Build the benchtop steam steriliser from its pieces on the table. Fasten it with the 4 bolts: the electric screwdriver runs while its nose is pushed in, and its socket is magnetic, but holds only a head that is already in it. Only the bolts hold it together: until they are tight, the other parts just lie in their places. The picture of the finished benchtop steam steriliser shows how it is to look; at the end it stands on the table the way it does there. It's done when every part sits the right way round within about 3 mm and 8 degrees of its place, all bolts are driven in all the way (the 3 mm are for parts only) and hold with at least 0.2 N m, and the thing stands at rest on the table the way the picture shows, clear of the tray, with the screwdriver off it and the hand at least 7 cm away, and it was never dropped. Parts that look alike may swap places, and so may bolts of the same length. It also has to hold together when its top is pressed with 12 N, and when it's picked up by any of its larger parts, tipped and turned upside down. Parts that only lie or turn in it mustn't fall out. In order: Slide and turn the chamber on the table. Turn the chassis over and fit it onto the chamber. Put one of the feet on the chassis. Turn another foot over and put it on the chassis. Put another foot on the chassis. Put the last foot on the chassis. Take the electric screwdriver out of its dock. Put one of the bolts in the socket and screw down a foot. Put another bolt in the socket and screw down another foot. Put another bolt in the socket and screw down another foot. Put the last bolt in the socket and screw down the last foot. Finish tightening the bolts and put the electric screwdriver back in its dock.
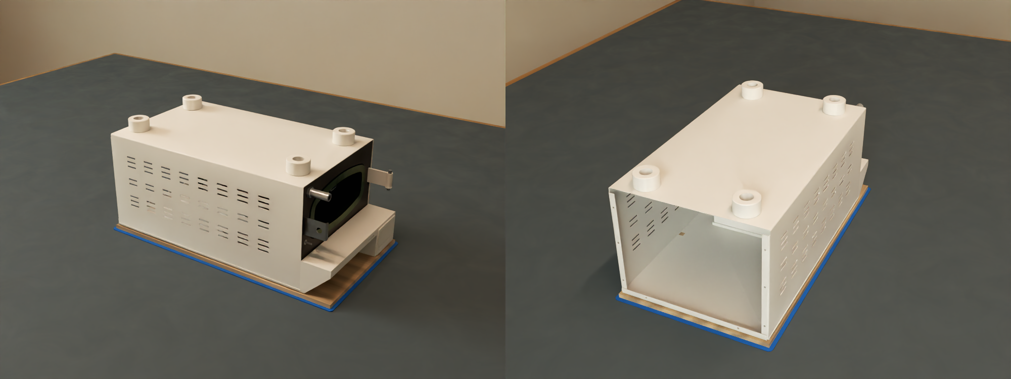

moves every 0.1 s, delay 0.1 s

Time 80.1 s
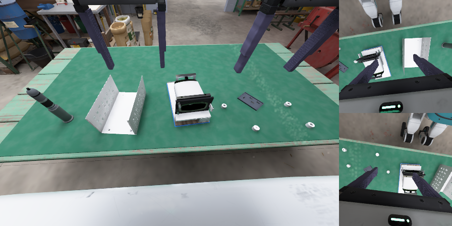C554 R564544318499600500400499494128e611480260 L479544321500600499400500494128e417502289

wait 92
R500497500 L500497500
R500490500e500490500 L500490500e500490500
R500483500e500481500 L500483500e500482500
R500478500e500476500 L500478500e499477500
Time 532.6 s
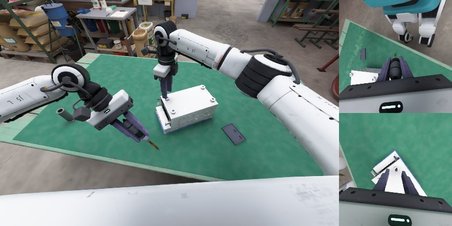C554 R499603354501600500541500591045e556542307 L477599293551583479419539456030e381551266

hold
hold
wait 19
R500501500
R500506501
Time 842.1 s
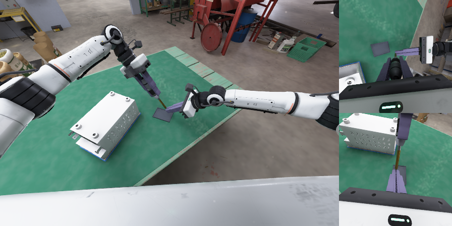C554 R499621342432568527537501593002e608554290 L486597348551584481578445469030e417549294

L503503499
L503503499
L502503498
hold
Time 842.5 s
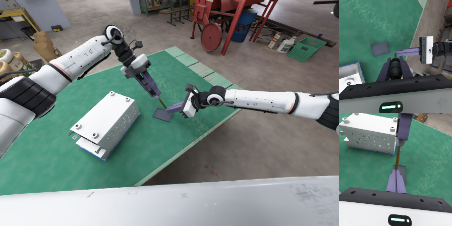C554 R499621342432569527538501593002e608554290 L486598348551584481578446469030e417549294

L501504498
hold
L500504499
L500504500
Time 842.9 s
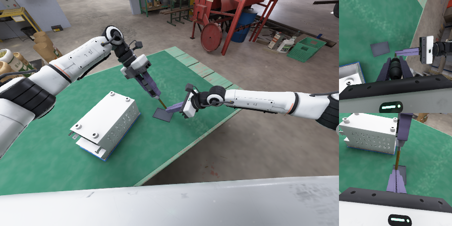C554 R499621342432569527537501593001e608554290 L486598348552584481578445469030e416549294

R497494501 L501504500
L502503500
hold
L502502500
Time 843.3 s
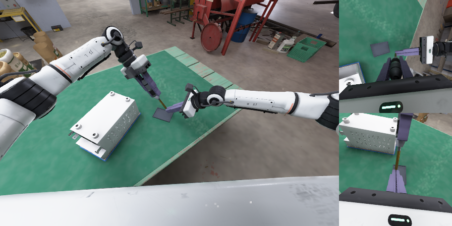C554 R499621342432569527537501593001e608553290 L486598348551584481578445469030e417549295

hold
L501503499
hold
hold
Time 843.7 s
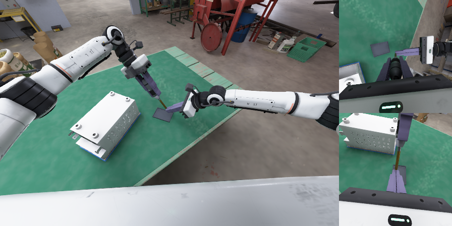C554 R499621342432569527537501593000e608553290 L487598348551584481578445469030e417549294

hold
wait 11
R496494501501500502518
R496495501 L501502499
L501501499
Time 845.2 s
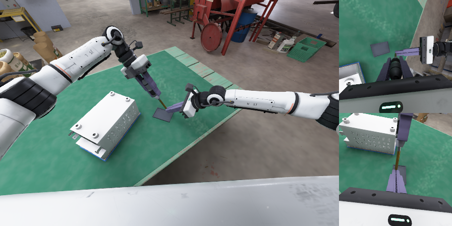C554 R499621342432568527538501593002e608554290 L486598348551584481578445469030e417549294

hold
L499498500
L498497501
L498496501
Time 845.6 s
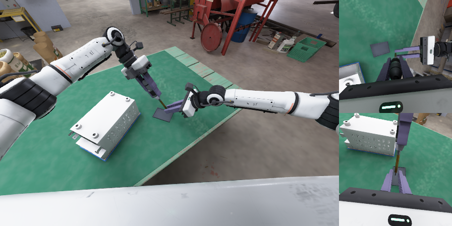C554 R498620342431567527537500593020e608554290 L487598348551584481578445469030e417549294

hold
hold
hold
hold
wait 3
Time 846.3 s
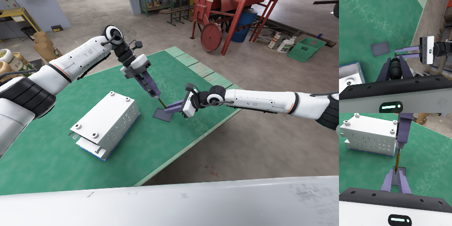C554 R498620342431567527537501593020e608554290 L486598348551584481578445469030e417549294

hold
hold
hold
hold
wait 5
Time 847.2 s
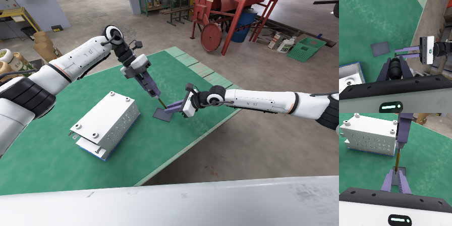C554 R498620342431567527537501593020e608554290 L486598348551584481578445469030e417549294

hold
hold
hold
hold
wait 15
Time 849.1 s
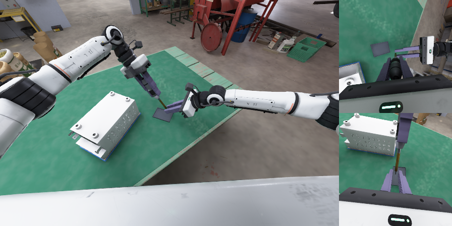C554 R498620342431567527537501593020e608554290 L486598348551584481578445469030e417549294

hold
hold
hold
hold
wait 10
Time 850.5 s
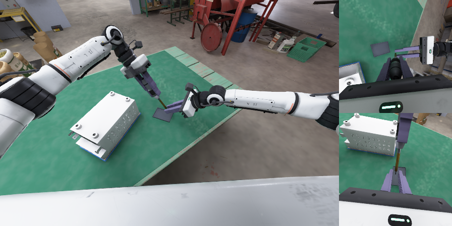C554 R498620342431567527537501593020e608554290 L486598348551584481578445469030e417549294

hold
hold
hold
hold
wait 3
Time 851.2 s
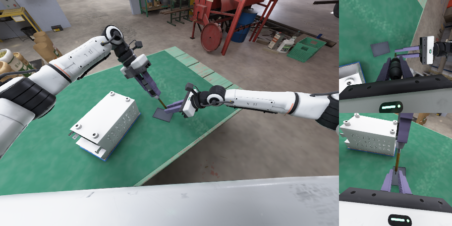C554 R498620342431567527537501593020e608554290 L486598348551584481578445469030e417549294

hold
hold
hold
hold
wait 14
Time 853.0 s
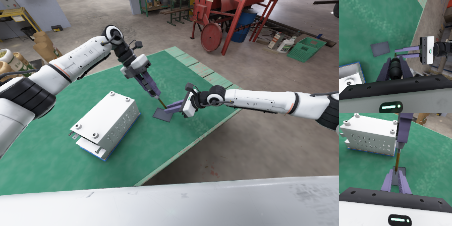C554 R498620342431567527537501593020e608554290 L486598348551584481578445469030e417549294

hold
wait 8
R503497498 L497496501
R509491495e509490495 L492489503
R513486494 L485484505500498502500
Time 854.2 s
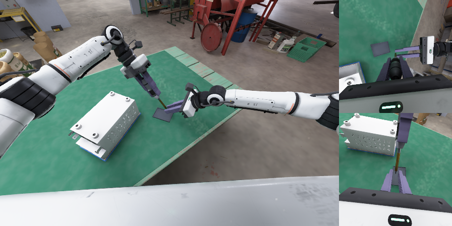C554 R499619341431567527538501593020e610552288 L485597349551584481578445469030e416548294

R513486494 L475484509501495505500
R509491496 L466487512501493509500
R504496498 L460486515501492511500
L457486515501491512500
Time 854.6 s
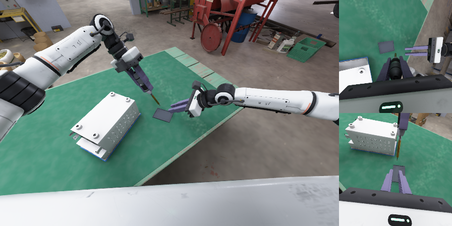C554 R504615339431567528538500593020e614550286 L473591353544589486585454475030e413541294

L455485516502490513500
L455484515502490513500
L456483515502490512500
L456485515502490512500
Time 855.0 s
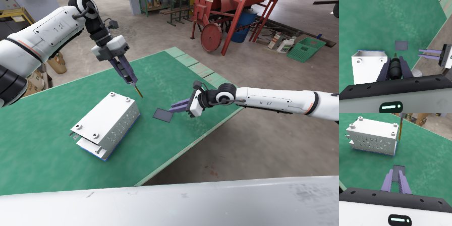C554 R504615339431567527537501593020e614550286 L453585360528596494595472488030e411533294

L454486513502490513500
L454490508502491513500
L456497502502491512500
L462502497501492510500
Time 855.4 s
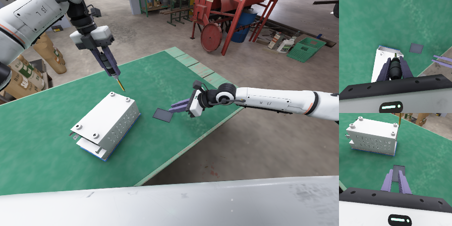C554 R504615339431567527537501593020e614550286 L433580364510600499600490502030e408528292

L472503496501495507500
L483502497500497504500
L493501498
L499500500
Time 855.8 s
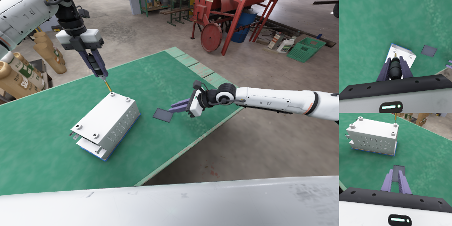C554 R504615339431567527537501593020e614550286 L422581363501600500600499509030e405528290

hold
hold
hold
hold
hold
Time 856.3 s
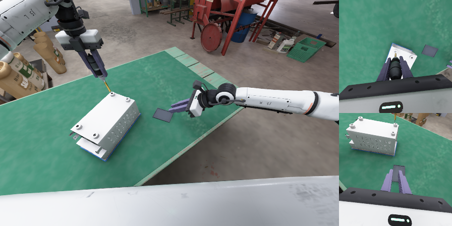C554 R504615339431567527537501593020e614550286 L422582363501600500600499509030e405528291

hold
hold
hold
hold
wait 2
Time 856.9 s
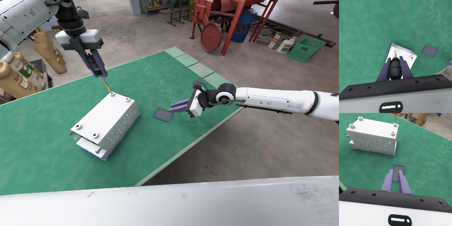C554 R504615339431567527537501593020e614550286 L422582363501600500600499509030e405528291

hold
hold
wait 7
L500500499502500500500
L499503497507500501500
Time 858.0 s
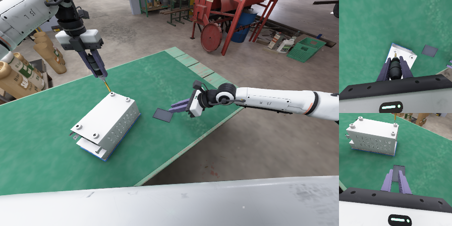C554 R504615339431567527537501593020e614550286 L422582363501600501600499509030e404528290

L499506495510500501500
L499507495508500500500
L500506497504500500500
hold
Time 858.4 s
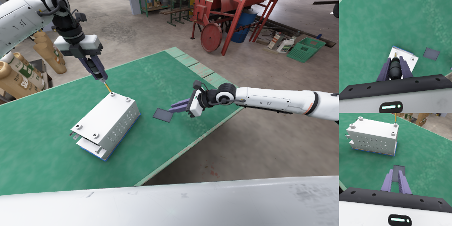C554 R504615339431567527537501593020e614550286 L422584361499599513600500509030e394531284

hold
L500500500
hold
hold
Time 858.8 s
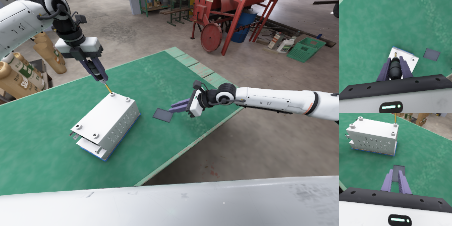C554 R504615339431567527537501593020e614550286 L422585361499599513600500509030e394532284

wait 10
L500500499
L500501499
hold
L500501500
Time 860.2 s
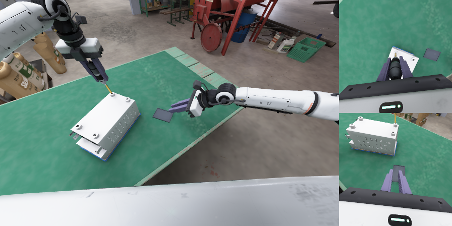C554 R504615339431567527537501593020e614550286 L422586361499599513600500509030e394532284

L500502500
L500502501499500500500
L500501502497500500500
L501499503496500500500
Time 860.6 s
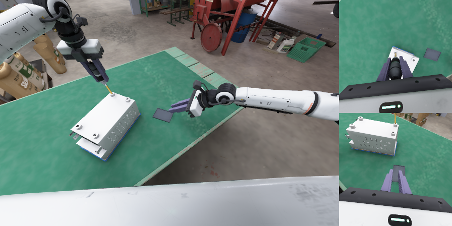C554 R504615339431567527537501593020e614550286 L422587362499599511600500509030e396532285

L501499504496500500500
L500499504496500499500
L500499504496500499500
L501500504496500500500
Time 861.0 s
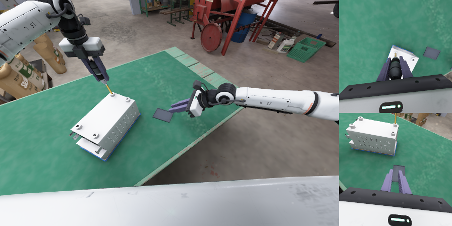C554 R504615339431567527537501593020e614550286 L422587364501600504600499509030e402531289

L501500503
hold
L499499500500500500500
hold
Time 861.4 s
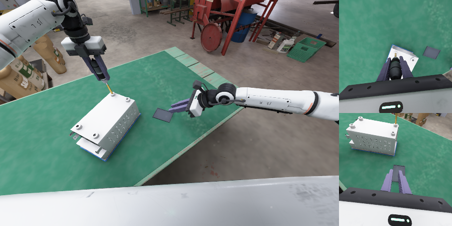C554 R504615339431567527537501593020e614550286 L422587364500600502600500509030e404531290

hold
hold
hold
hold
hold
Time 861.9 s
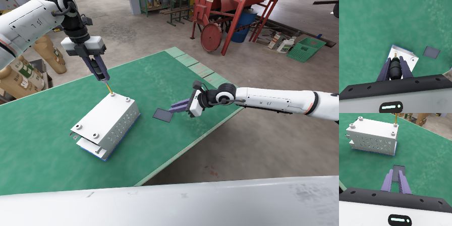C554 R504615339431567527537501593020e614550286 L422587364500600502600500509030e404531290

L500500500
L500501500
L500501500
L500501500
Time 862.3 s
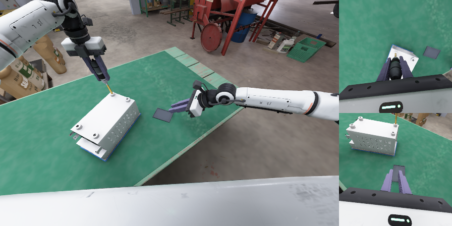C554 R504615339431567527537501593020e614550286 L422588364500600502600500509030e404531290

L500501500
L500502501
hold
L499502499
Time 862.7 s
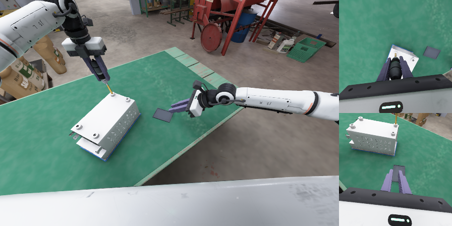C554 R504615339431567527537500593020e614550286 L422588365500600501600500509030e405531291

hold
L500501498
L501501498
L501501500
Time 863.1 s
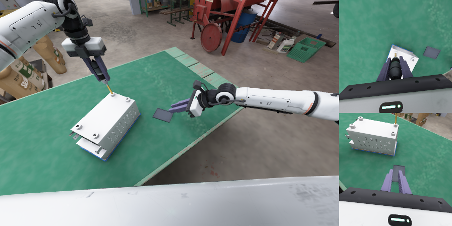C554 R504615339431567527537501593020e614550286 L422588364500600502600499509030e403531290

L501501501
L501501501499500500500
L500501501
L499501501
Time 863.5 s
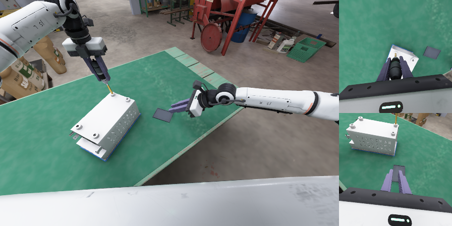C554 R504615339431567527537501593020e614550286 L422588365500600501600500509030e405531291

L498501500
L498501499
L498501498
L500501498
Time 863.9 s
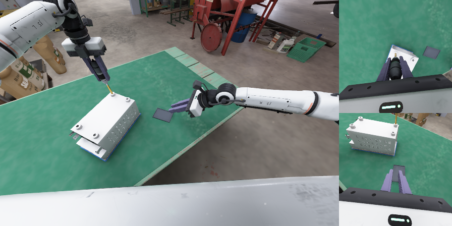C554 R504615339431567527537501593020e614550286 L422588364501600502600499509030e404531290

L501501498
L502501500
L502501501
L501501502
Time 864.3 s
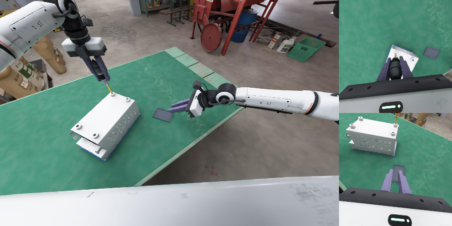C554 R504615339431567527537501593020e614550286 L423588364500600502600500509030e404531291

L500501502
L498501502
L498501501
L498500499
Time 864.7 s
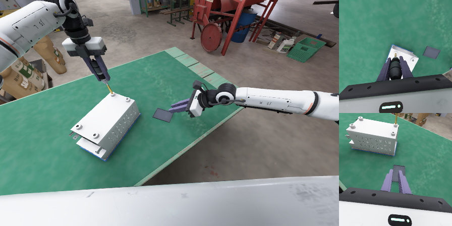C554 R504615339431567527537501593020e614550286 L422588365501600501600499509030e405531291

hold
L500501499
L501500500
hold
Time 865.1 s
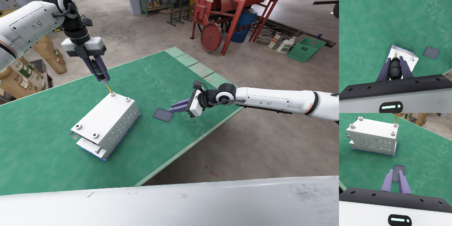C554 R504615339431567527537501593020e614550286 L422588364501600502600499509030e404531290

hold
hold
hold
hold
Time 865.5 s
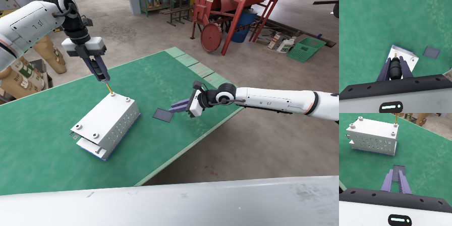C554 R504615339431567527537501593020e614550286 L422588364501600502600499509030e404531290

hold
hold
hold
L500501500
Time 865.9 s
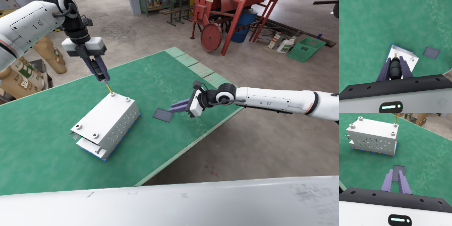C554 R504615339431567527537501593020e614550286 L422588364501600502600499509030e404531290

L500502499
L500503499
L499504499
L499505499
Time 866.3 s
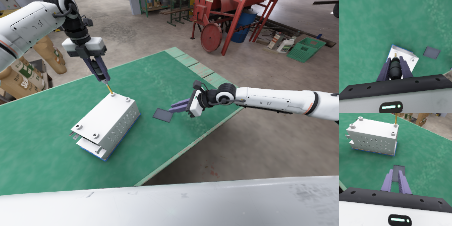C554 R504615339431567527537500593020e614550286 L422588364500600502600500509030e404531290

hold
L499505499
hold
L499505500
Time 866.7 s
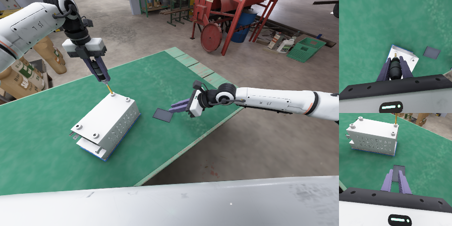C554 R504615339431567527537500593020e614550286 L422588364500600502600499509030e404531290

hold
L500505499
L500506499
hold
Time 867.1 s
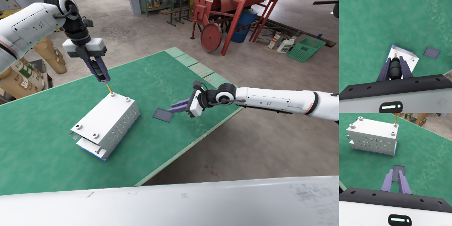C554 R504615339431567527537500593020e614550286 L422589364500600502600500509030e404532290

hold
hold
hold
hold
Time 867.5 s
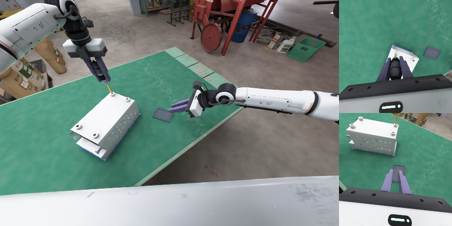C554 R504615339431567527537500593020e614550286 L422589364500600502600500509030e404532290

L499506499
hold
hold
hold
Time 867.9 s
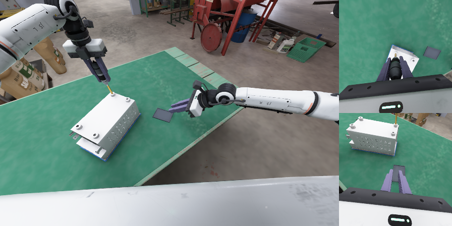C554 R504615339431567527537500593020e614550286 L422589364500600502600499509030e404532290

hold
hold
hold
L499506500
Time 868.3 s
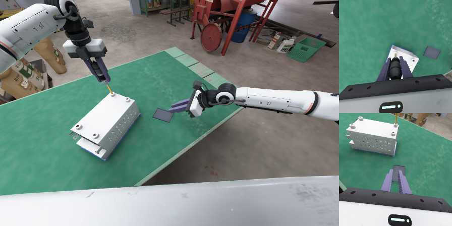C554 R504615339431567527537500593020e614550286 L422589364500600502600499509030e404532290

hold
hold
hold
hold
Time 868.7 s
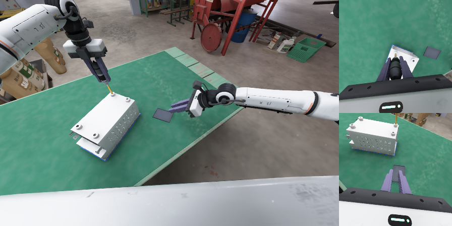C554 R504615339431567527537500593020e614550286 L422589365500600502600499509030e404532291

hold
hold
hold
L499505499
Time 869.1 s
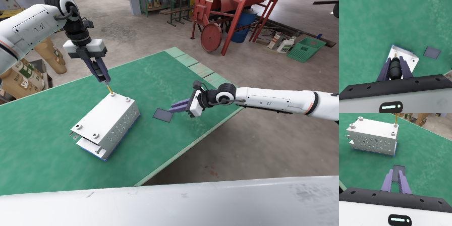C554 R504615339431567527537500593020e614550286 L422589365500600502600499509030e404532291

hold
L499506499
hold
hold
